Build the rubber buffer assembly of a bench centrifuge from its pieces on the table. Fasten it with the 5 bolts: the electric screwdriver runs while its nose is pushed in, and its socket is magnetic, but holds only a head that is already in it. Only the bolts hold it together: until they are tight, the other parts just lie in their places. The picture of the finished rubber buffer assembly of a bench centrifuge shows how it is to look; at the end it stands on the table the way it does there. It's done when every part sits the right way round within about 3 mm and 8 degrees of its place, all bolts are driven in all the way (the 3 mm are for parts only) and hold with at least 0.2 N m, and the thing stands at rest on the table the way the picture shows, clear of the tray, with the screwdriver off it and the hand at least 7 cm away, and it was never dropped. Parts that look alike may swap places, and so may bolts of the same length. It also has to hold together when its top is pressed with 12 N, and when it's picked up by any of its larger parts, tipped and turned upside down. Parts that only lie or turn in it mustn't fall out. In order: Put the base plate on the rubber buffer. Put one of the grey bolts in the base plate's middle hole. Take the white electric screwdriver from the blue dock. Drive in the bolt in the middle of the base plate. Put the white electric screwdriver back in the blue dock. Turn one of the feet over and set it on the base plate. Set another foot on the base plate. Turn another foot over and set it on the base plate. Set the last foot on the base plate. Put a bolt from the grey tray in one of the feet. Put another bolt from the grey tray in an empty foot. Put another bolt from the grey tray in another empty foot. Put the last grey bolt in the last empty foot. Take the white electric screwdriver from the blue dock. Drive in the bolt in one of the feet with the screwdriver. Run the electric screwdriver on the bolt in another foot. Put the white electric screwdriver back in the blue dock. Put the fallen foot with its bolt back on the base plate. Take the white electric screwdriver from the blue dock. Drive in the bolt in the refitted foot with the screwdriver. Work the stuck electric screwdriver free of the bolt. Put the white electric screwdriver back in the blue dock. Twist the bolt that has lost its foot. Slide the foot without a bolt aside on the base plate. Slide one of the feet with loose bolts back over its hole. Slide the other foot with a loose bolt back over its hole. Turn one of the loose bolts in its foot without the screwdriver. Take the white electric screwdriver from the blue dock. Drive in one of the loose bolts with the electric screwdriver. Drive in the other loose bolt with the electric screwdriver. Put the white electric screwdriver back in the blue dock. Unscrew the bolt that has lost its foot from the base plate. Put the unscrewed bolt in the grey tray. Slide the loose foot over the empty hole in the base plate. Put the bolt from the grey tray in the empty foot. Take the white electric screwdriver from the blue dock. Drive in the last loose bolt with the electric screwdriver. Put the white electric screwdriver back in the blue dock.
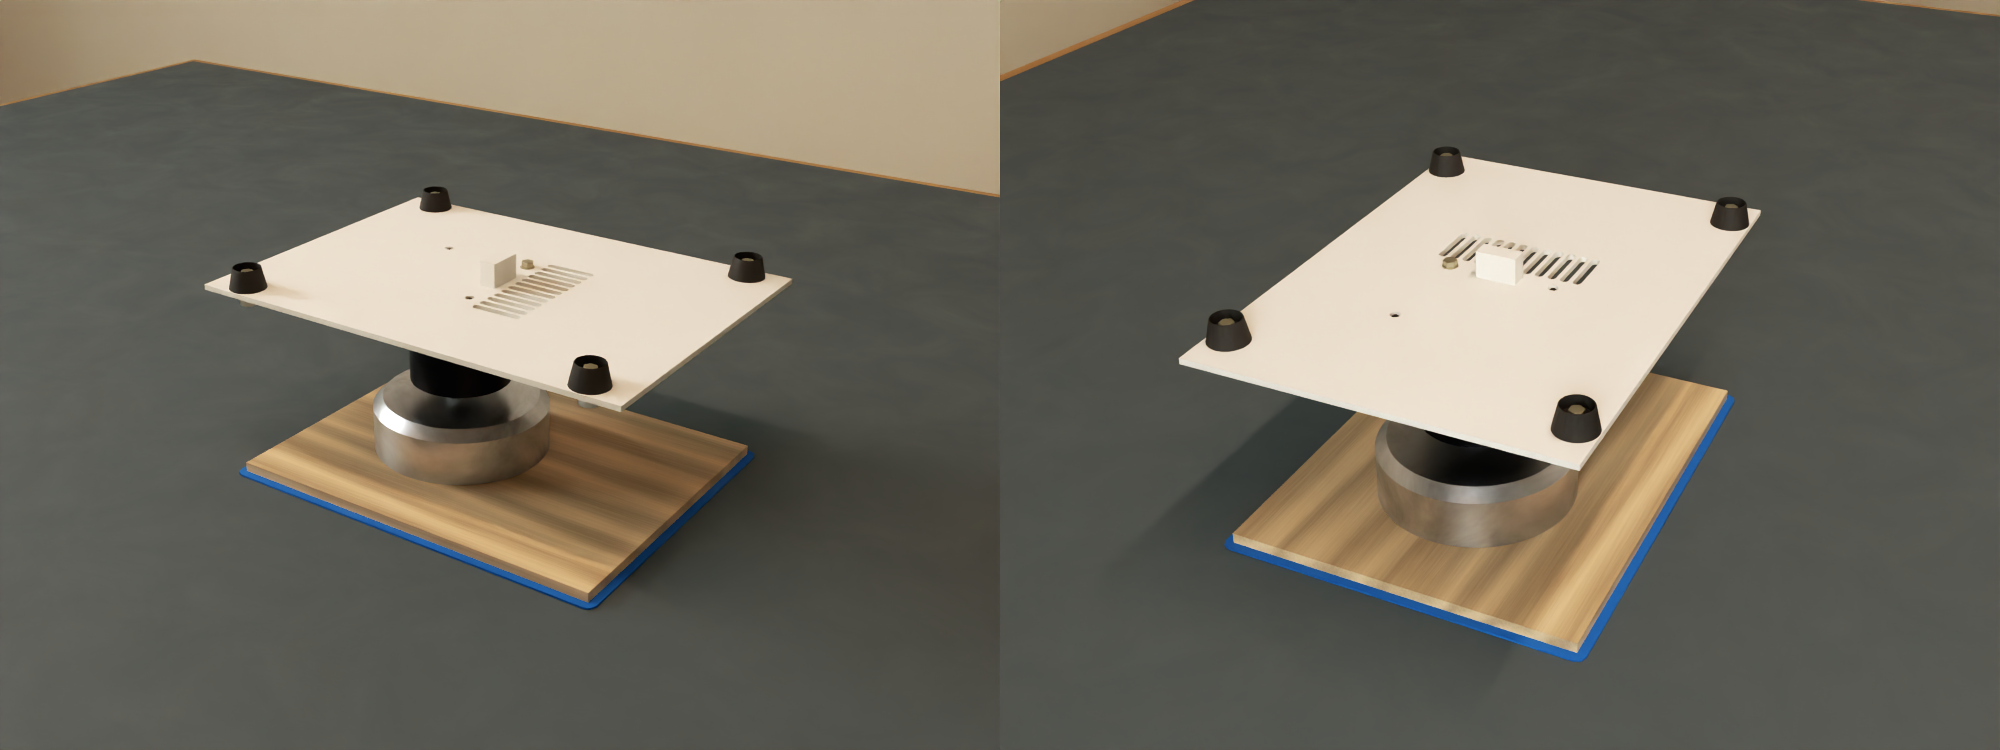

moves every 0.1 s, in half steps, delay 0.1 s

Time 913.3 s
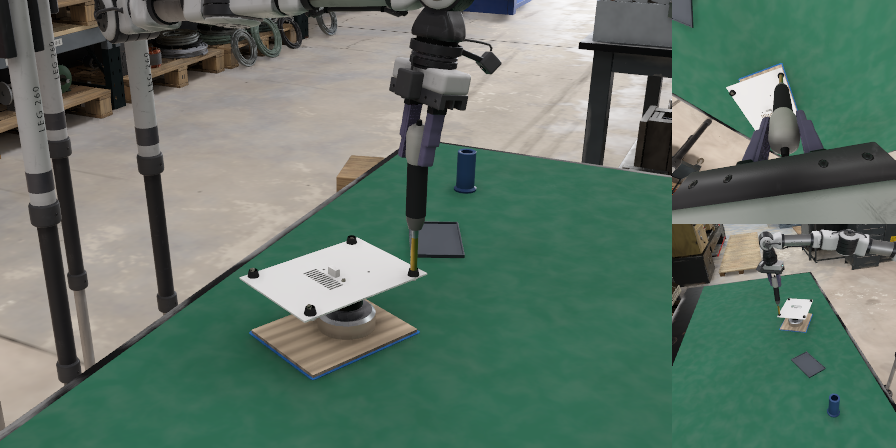C524 R524601528484598491554501416034e458554583

hold
hold
hold
hold
hold
